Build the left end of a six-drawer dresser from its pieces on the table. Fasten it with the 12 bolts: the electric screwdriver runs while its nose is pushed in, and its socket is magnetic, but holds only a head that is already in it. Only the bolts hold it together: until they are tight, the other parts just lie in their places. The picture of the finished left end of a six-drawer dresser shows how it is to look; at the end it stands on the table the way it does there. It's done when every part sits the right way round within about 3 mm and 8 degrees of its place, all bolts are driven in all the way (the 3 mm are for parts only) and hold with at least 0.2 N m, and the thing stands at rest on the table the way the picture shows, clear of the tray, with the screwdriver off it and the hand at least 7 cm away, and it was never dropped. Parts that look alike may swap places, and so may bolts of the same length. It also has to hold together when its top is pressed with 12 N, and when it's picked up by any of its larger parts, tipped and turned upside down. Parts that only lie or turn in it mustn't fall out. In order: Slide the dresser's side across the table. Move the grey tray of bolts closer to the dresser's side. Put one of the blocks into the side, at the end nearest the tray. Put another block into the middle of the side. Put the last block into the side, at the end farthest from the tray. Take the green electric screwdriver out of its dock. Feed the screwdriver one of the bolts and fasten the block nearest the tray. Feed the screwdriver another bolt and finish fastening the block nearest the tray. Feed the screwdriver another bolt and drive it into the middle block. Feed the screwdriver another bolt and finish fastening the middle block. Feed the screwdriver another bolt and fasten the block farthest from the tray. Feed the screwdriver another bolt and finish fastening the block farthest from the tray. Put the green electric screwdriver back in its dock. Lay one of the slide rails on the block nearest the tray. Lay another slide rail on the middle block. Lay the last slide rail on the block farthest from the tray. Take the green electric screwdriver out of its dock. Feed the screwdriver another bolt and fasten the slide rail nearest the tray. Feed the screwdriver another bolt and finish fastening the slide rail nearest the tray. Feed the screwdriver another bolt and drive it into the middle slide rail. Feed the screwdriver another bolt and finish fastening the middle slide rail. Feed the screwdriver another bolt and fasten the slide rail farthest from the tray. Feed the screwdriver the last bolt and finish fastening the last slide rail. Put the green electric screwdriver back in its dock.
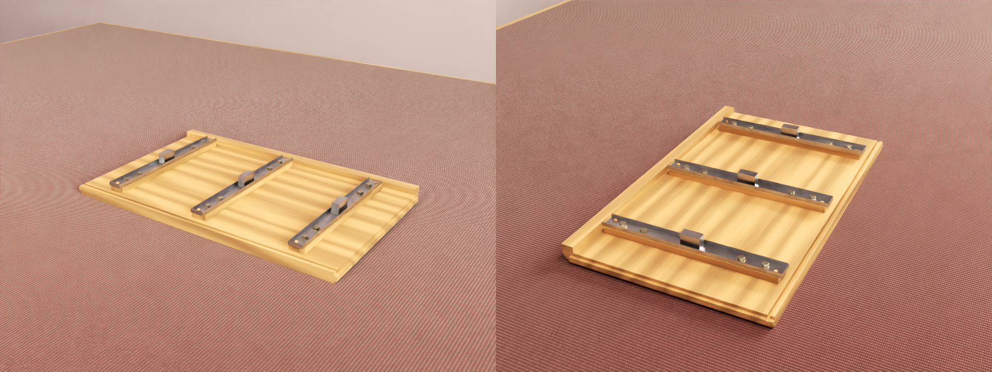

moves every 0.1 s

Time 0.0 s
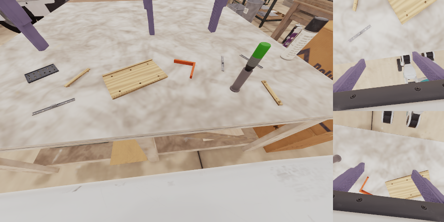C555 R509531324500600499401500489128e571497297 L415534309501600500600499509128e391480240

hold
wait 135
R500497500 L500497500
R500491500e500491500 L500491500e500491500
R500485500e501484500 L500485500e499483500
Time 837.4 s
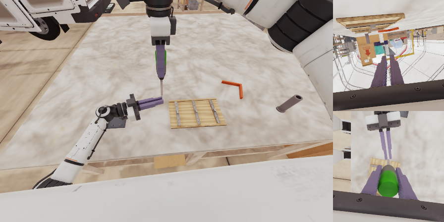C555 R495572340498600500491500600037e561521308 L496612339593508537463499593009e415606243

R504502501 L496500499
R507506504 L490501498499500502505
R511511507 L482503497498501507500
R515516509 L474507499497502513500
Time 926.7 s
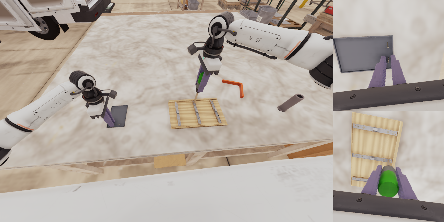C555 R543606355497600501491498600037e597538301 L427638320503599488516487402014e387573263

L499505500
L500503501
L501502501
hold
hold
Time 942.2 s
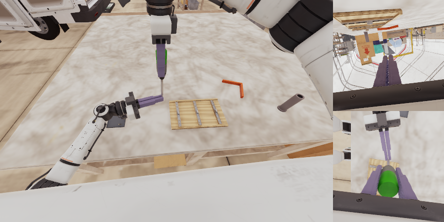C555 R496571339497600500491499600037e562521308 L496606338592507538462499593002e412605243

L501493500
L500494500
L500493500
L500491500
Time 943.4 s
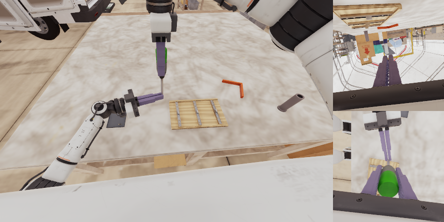C555 R496570339497600500491500600037e562520308 L496603338592507538462498593003e410604244

hold
R500499500 L500499500500500500500
hold
hold
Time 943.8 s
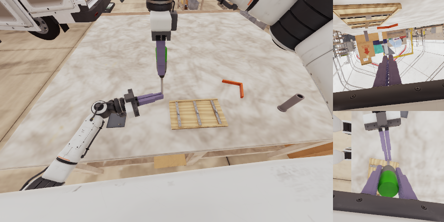C555 R496569340497600500491499600037e562520307 L496603339592508538462499593003e410604244

hold
hold
hold
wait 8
L500501500
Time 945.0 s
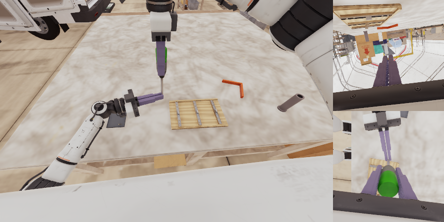C555 R496569339497600500491500600037e562520308 L496603339592508538462499593003e410604244

L500504500
hold
L500503499500500500515
L500502499500500500507
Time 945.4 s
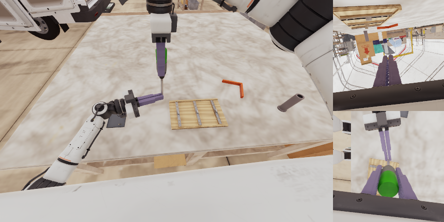C555 R496570339497600500491500600037e562520308 L496604339592507538462498593003e410605243

hold
L500502500
L500501500500500501497
L500502500
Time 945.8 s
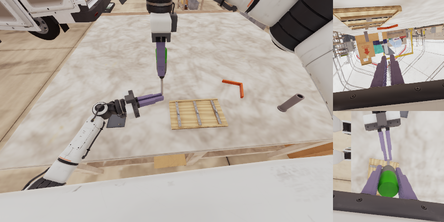C555 R496570339497600500492500600037e562520308 L496604339592507538462498593009e410605243

L500505500
L500510499
L500512499500500500497
L500510500
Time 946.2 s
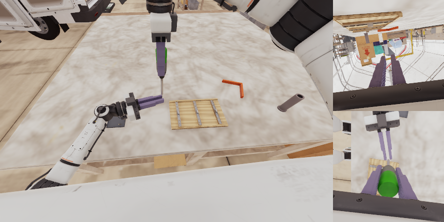C555 R496570339497600500492499600037e562520308 L496609338592507538462498593014e412605243

L500507501
L500504500500500500496
L500501500500500500509
hold
hold
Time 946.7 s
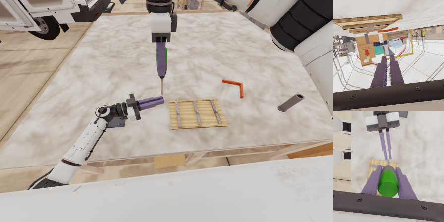C555 R496570339497600500491499600037e562520308 L496610339592507538462498593009e412606243

hold
hold
L499500500500500500497
hold
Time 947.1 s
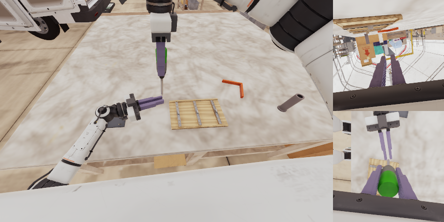C555 R496570339497600500491499600037e562520308 L496610339592507538462498593013e412606243

L500500500
L500500500500500500509
L500500500500500500497
hold
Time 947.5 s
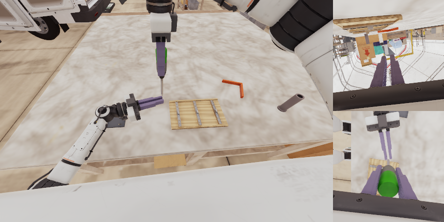C555 R496570339497600500492499600037e562520308 L496610339592507538462498593012e412606243

hold
hold
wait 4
L500499499500500500505
hold
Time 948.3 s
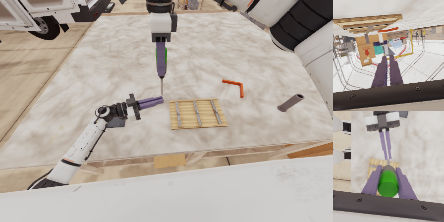C555 R496570339497600500492499600037e562520308 L496610338592507538462498593007e412606242

L500500500
hold
L501500500500500500497
L500500500500500500497
hold
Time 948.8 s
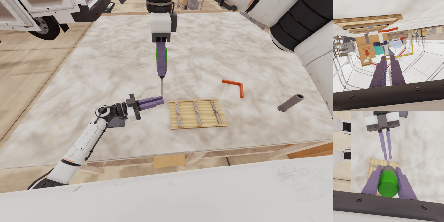C555 R496570339497600500492499600037e562520308 L496610339592507538462499593012e412606243

hold
L500500500500500500509
hold
L500500500500500500497
